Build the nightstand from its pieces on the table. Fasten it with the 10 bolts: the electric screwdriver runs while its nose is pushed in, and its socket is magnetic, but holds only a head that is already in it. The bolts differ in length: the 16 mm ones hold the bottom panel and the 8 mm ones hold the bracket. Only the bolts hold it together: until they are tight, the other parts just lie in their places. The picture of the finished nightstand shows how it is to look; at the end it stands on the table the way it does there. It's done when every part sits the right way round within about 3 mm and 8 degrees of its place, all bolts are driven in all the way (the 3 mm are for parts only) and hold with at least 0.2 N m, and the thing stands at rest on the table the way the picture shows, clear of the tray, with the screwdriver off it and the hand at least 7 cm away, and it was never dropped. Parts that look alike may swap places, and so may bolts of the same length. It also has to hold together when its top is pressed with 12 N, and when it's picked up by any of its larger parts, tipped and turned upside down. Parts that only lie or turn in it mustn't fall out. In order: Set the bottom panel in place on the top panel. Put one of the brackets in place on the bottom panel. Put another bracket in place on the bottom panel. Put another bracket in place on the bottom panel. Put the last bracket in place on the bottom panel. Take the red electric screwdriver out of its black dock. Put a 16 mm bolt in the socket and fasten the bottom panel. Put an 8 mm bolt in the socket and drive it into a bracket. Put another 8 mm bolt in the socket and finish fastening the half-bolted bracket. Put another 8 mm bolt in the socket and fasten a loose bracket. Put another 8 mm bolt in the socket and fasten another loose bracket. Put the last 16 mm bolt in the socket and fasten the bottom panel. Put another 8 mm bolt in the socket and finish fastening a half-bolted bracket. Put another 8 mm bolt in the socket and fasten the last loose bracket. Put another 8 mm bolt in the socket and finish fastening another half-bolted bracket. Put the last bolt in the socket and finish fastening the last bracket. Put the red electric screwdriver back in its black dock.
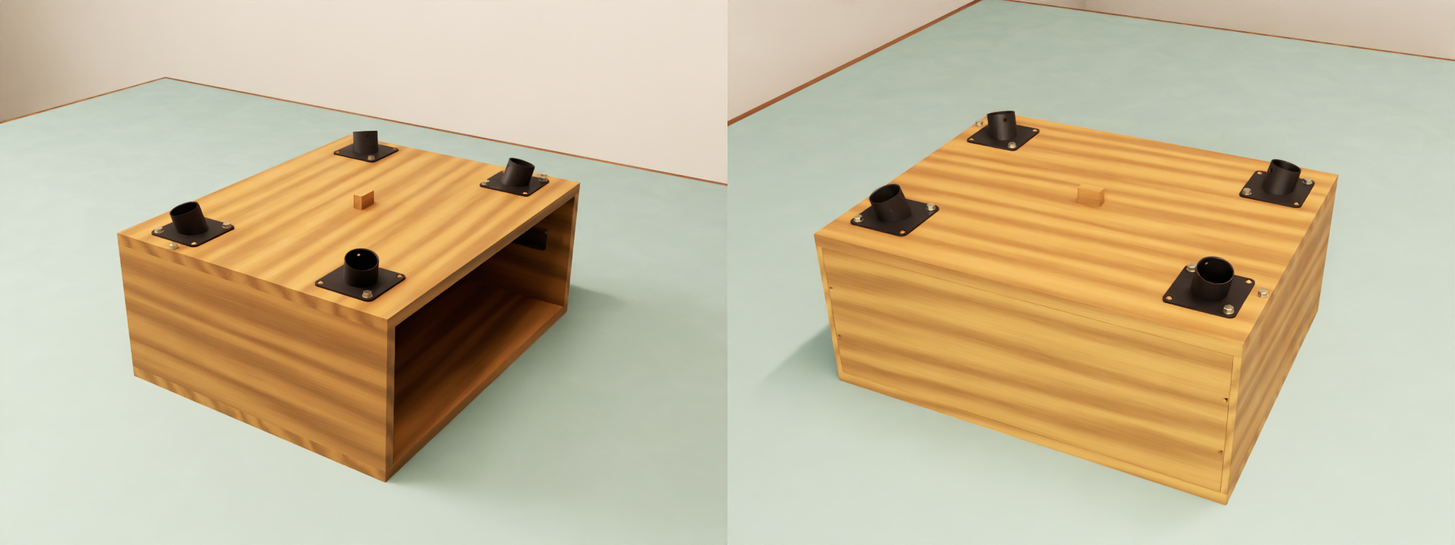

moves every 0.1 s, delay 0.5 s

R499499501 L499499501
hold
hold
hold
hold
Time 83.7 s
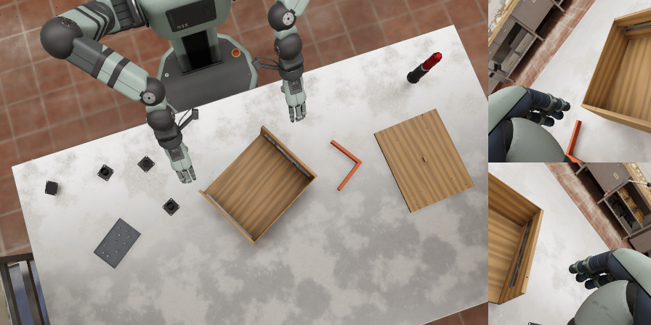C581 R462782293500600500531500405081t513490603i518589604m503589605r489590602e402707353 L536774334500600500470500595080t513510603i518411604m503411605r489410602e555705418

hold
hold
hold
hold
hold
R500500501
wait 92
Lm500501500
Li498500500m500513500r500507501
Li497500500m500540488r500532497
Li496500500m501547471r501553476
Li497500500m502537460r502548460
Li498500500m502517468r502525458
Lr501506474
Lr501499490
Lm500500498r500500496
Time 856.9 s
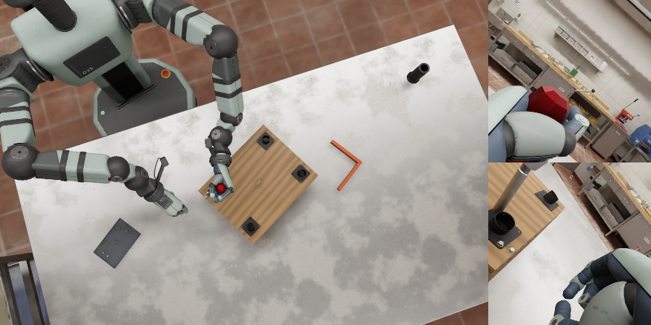C581 R451812262515599499568488428000t515531591i515548592m505536562r492534556e362741287 L479779263440491421420507560000t531445586i516471561m505472560r492475556e488748369

R458519476508496497500
R458519476508496497500
R458520476507496497500
R457520476507496497500 Lr499490487
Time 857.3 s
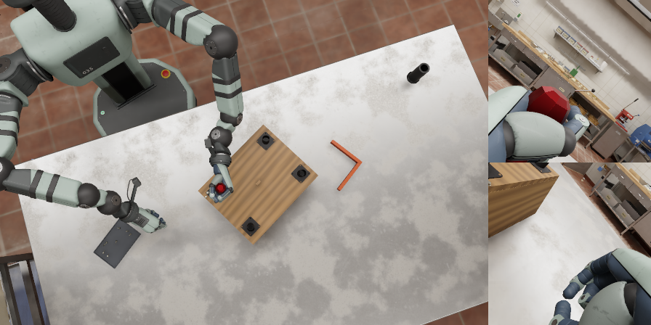C581 R433821252520597511572493431000t515531591i515548592m505536562r492534556e343747282 L479779263440491421420507560000t531445586i516471561m505472560r492475556e488748369

R457521476508496497500
R460520477507496497500
R463518480506496498500
R469514483506497498500
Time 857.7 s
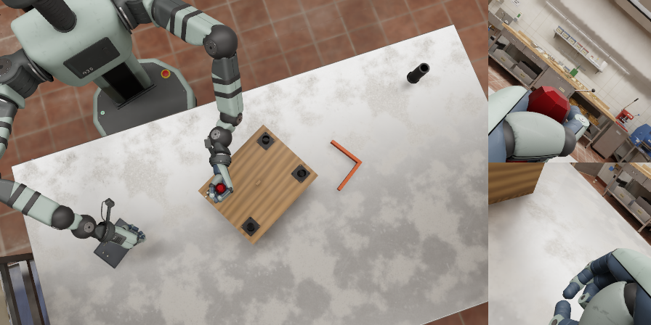C581 R414830242523595523576497435000t515531591i515548592m505536562r492534556e330755281 L479779263440491421420507560000t531445586i516471561m505472560r493475556e488748369

R479509488504498499500
R487505493502499499500
R495501498
hold
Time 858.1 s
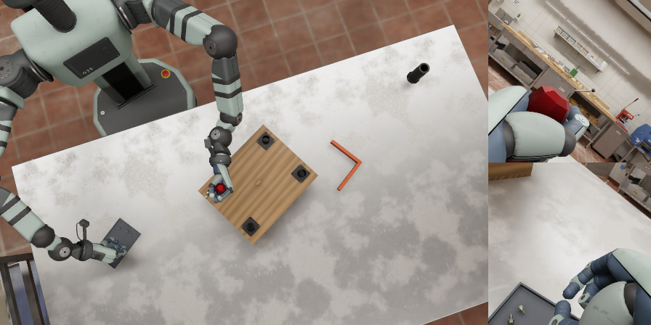C581 R396838232526590535580500440000t515531591i515548592m505536562r492534556e326763281 L479779263440491421420507560000t531445586i516471561m505472560r493475556e488748369

hold
hold
hold
hold
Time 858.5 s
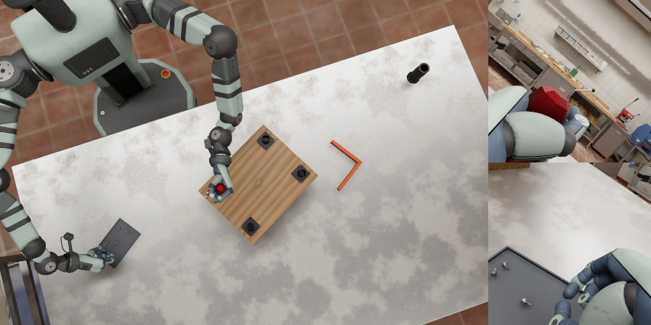C581 R386843226526587541582502443000t515531591i515548592m505536562r492534556e328770281 L479779263440491421420507560000t531445586i516471561m505472560r493475556e488748369

hold
Lr498490487
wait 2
L501503502m500490488
L501499502i502492484
L501492501
R500499501 L500485501r499490487
L500478502
L499476504r500490487
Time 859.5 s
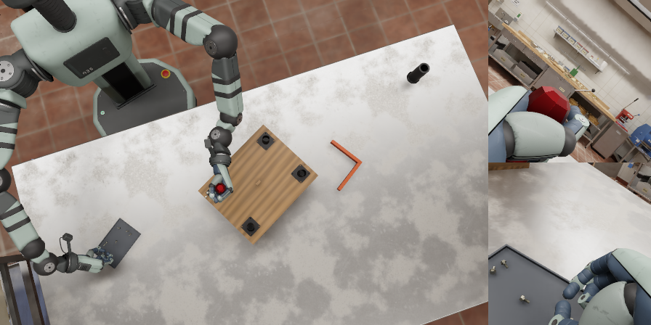C581 R385843226527587541582502443000t515531591i515548592m505536562r492534556e328770281 L479779263440491421420507560000t531445586i516471561m505472560r492475556e488748369

L499481503
L500487502
L501494501
hold
